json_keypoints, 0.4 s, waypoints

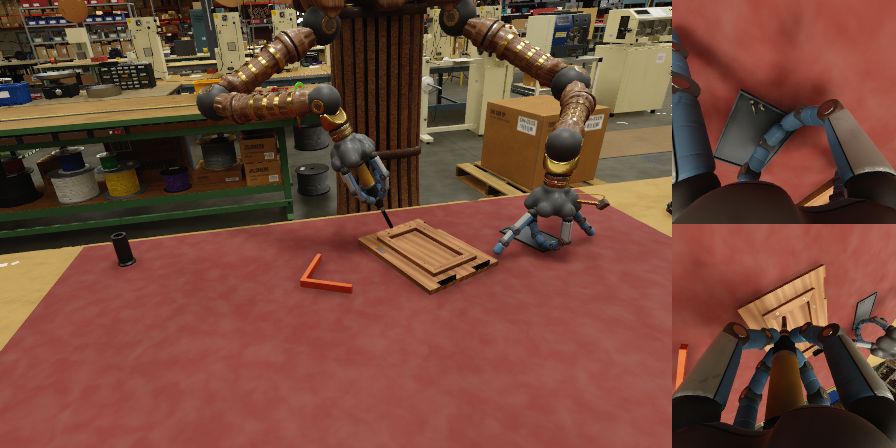R 572 -192 152, 11 41 -90, 69 62 37, 25, tips 0 -22 178, 23 1 178, 0 23 178, -21 1 179. L 727 244 7, 0 0 -100, 100 8 0, 0, tips 0 9 163, 146 0 158, 0 -10 164, -146 0 157. Base. Camera 1595 -454 589, -89 13 -44, 17 98 -5
{"right": {"points": [558.4, -241.4, 260.4, 556.6, -205.7, 143.7, 587.4, -177.8, 160.4], "thumb": [0.0, -21.8, 177.9], "index": [23.1, 0.6, 178.2], "middle": [-0.2, 22.6, 178.0], "ring": [-21.5, 1.0, 178.5]}, "left": {"points": [726.4, 243.7, 127.1, 736.7, 244.9, 7.1, 716.8, 243.3, 7.0], "thumb": [0.0, 9.3, 163.2], "index": [145.9, -0.2, 157.7], "middle": [0.3, -10.1, 164.2], "ring": [-145.6, -0.1, 157.4]}, "base": [0.0, 0.0, 0.000]}

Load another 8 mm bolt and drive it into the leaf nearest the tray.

{"right": {"points": [558.4, -241.4, 261.5, 561.7, -201.1, 147.5, 582.3, -182.5, 158.6], "thumb": [0.0, 5.1, 160.0], "index": [-12.9, 2.5, 153.2], "middle": [-1.1, -13.5, 152.9], "ring": [15.1, 1.9, 153.0]}, "left": {"points": [721.9, 244.3, 125.8, 732.2, 245.5, 5.8, 712.2, 243.9, 5.8], "thumb": [0.0, 8.3, 161.7], "index": [140.1, -0.2, 162.8], "middle": [0.3, -6.6, 160.6], "ring": [-139.1, -0.1, 163.5]}, "base": [0.1, -0.1, 0.000]}
